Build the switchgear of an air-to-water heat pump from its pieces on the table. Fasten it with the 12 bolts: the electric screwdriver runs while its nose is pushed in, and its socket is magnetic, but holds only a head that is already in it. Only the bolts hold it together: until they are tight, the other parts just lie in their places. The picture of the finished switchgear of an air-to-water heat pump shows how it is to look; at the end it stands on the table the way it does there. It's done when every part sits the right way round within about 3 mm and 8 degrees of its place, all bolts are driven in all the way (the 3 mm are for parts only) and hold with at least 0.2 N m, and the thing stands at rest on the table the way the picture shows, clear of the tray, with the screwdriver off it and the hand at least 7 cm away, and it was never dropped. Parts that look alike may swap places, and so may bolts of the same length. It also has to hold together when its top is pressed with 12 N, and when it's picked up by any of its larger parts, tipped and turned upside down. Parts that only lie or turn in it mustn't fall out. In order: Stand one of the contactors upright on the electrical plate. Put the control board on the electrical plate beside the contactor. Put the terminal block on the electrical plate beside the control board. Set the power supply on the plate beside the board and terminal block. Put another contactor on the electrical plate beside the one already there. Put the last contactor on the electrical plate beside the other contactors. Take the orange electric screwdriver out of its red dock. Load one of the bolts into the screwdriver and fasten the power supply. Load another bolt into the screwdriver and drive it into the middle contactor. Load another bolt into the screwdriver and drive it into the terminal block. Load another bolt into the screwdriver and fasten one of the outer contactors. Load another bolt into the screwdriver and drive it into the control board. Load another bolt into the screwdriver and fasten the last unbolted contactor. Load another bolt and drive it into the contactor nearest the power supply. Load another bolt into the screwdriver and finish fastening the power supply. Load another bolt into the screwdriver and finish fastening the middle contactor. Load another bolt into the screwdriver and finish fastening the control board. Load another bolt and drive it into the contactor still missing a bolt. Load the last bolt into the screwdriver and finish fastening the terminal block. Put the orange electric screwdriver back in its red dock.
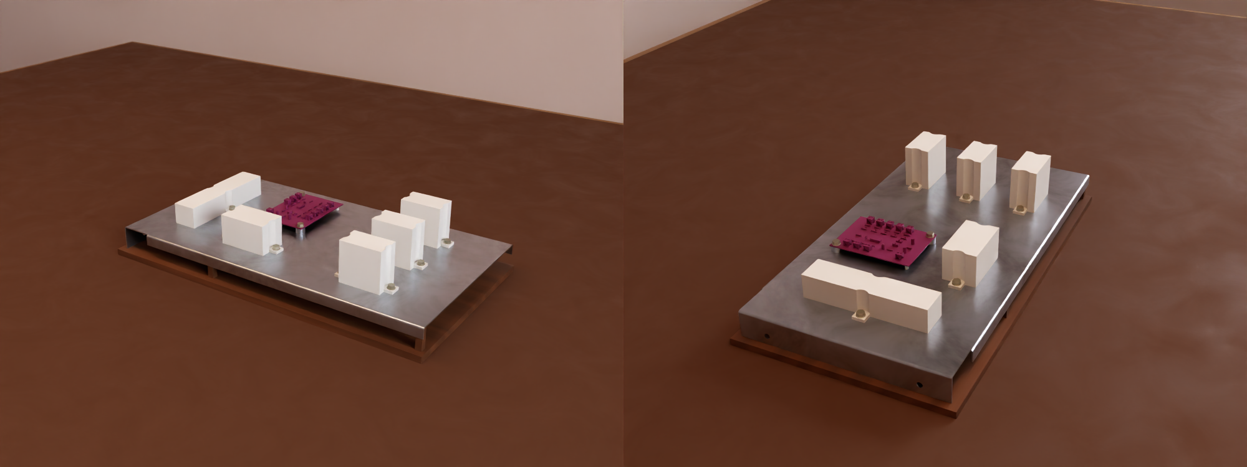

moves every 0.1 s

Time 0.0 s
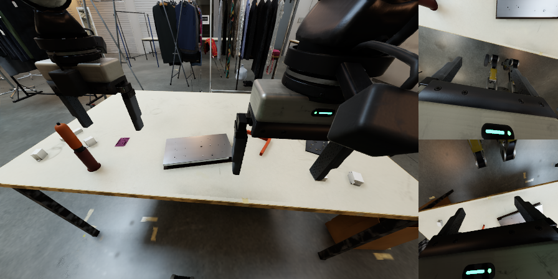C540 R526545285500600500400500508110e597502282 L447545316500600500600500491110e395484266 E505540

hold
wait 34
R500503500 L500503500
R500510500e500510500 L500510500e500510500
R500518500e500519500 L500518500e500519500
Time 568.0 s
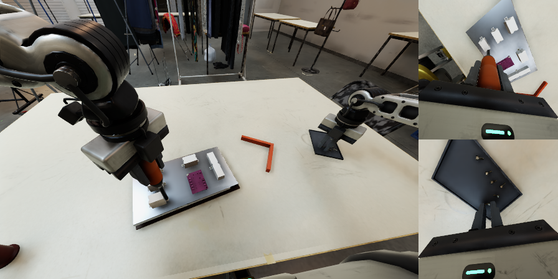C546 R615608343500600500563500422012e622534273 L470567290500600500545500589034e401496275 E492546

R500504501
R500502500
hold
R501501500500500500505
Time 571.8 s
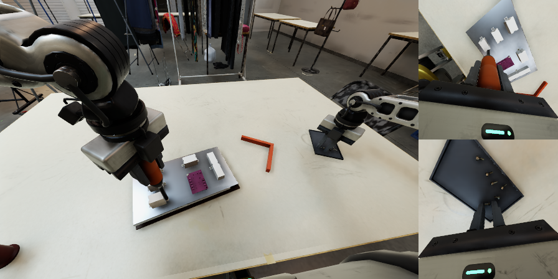C546 R615609343500600500563500422017e622535274 L470567290500600500545500589034e401496275 E492546

R500491500500504500500
R500487500500509500500
R499484500500518500500
R499481501500526500500
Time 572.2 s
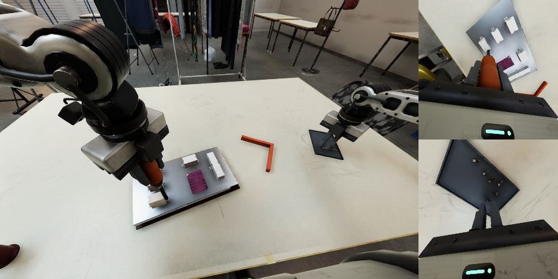C546 R615604343500600500551500414011e622534273 L470567290500600500545500589034e401496275 E492546

R499479502500531500500
R499479503500533500500
R500483503500534500500
R500489503500535500500
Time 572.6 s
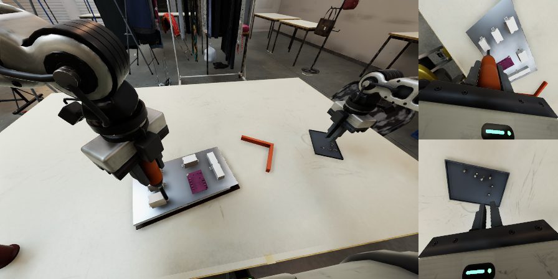C546 R615595344500600500504500400011e623532272 L470567290500600500545500589034e401496275 E492546

R500500503500535500500
R499509503500534500500
R499514502500534500500e498499504
R499516502500534500500
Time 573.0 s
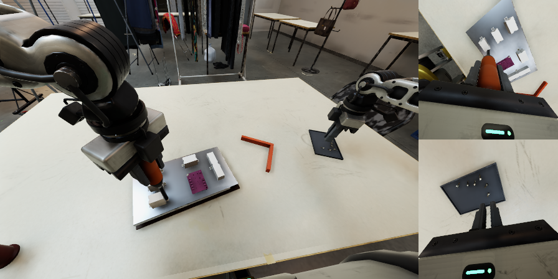C546 R614598345500600500453500412011e622533274 L470567290500600500545500589034e401496275 E492546

R500515502500530501500
R500513501500525500500
R500507501500517500500
R500504500500508500500
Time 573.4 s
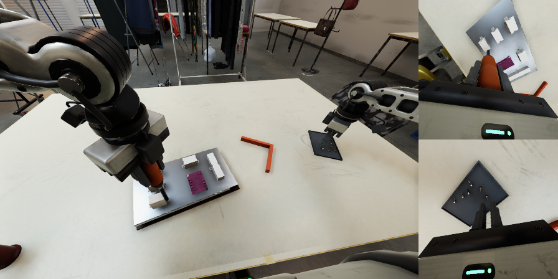C546 R614604346500600500424500435011e621535275 L470568290500600500545500589034e401496276 E492546

R501501500500503500500
hold
hold
hold
hold
R500500500
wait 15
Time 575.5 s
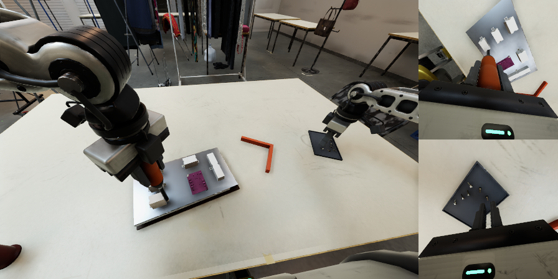C546 R614605346500600500422500437011e621535275 L470568290500600500545500589034e401496276 E492546

R500502500 L500502500
R500504501 L500504500
R500506501 L500506500
R499508500 L500508500
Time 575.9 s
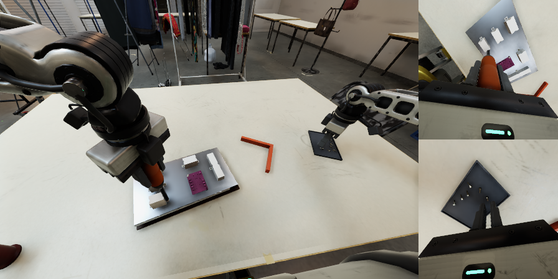C546 R614607346500600500422500437011e621535276 L470569290500600500545500590034e401497276 E492546

R499508499 L500507500
R500507500
R500506501
R500506501
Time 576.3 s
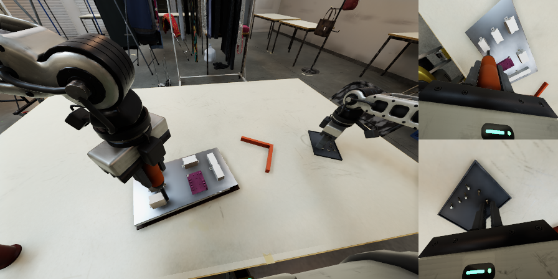C546 R614610346500600500422500437011e620536277 L470570290499600501545500590034e402497277 E492546

R500505500500499500500
R500504500
hold
L500506500
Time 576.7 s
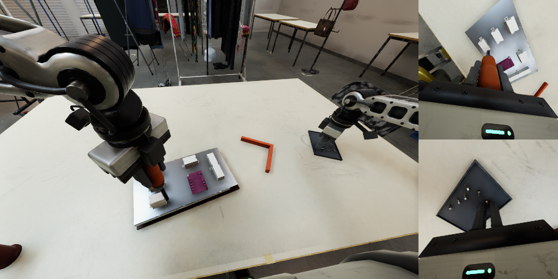C546 R614611346500600500423500436011e620536277 L470570290499600501545500590034e402497277 E492546

hold
R500502500500500500489
hold
L500506499
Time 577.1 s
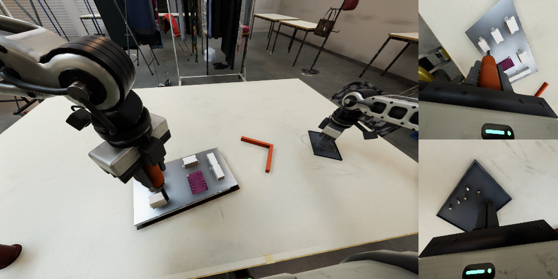C546 R614611346500600500423500436002e620536277 L470570290499600501545500590034e402497277 E492546

hold
hold
L500506500
hold
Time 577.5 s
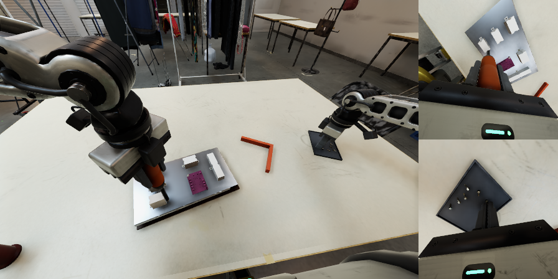C546 R614611346500600500423500436002e620536277 L470570290499600501545500590034e402497277 E492546

hold
hold
hold
hold
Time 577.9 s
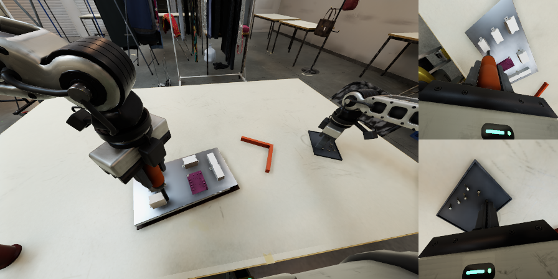C546 R614611346500600500423500436002e620536277 L470570290499600501545500590034e402497277 E492546

hold
hold
hold
hold
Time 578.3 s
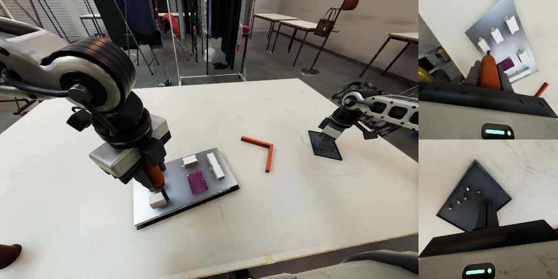C546 R614611346500600500423500436002e620536277 L470570290499600501545500590034e402497277 E492546

hold
hold
hold
hold
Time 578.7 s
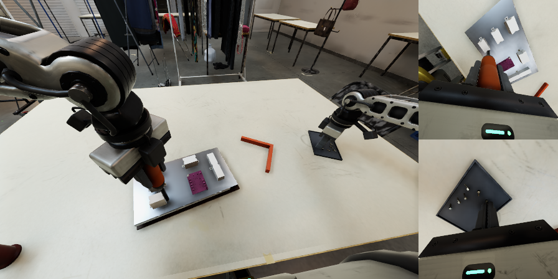C546 R614611346500600500423500436002e620536277 L470570290499600501544500590034e402497277 E492546

hold
hold
hold
hold
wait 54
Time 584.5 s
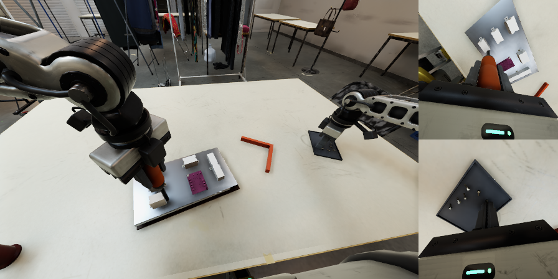C546 R614611346500600500423500436002e620536277 L470570290499600501545500590034e402497277 E492546

hold
hold
hold
hold
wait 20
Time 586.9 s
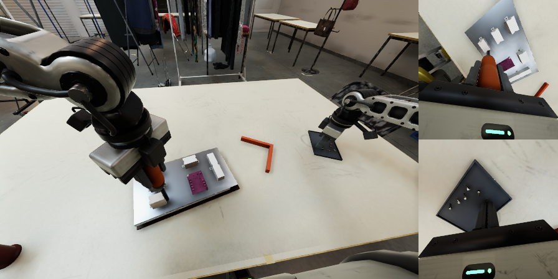C546 R614611346500600500423500436002e620536277 L470570290499600501545500590034e402497277 E492546

hold
hold
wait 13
R500501500 L500499499
R501497500 L500478499
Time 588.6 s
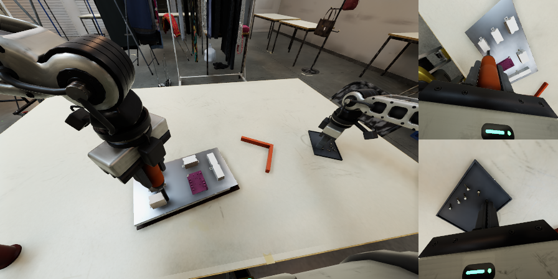C546 R614611346500600500423500436002e620536277 L470569290499600501545500590034e402497276 E492546

R500491500 L500461498
R499482500500499501500 L502465499
R496478499500496501500 L506479501
R491480497499488503500 L516482504e515487503
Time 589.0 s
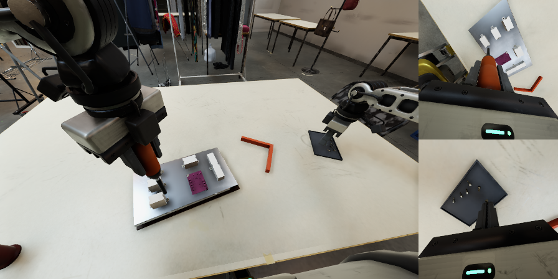C546 R613603346499600500426499433002e621535275 L472556290500600500545500590034e402493273 E492546

R487485493498481506500 L526477505
R483491490498475508500 L537474506
R480496489499470510500 L543475506
R479497489500469511500 L546476505e543484510
